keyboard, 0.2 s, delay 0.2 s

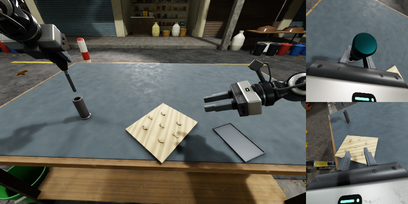R 185 239 305, -85 46 27, 30 0 95, 41. L -314 121 402, -13 71 69, 98 0 19, 34. Base. Camera 387, 0 61 80, 100 0 0

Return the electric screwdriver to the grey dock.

L> a1 f8 x34
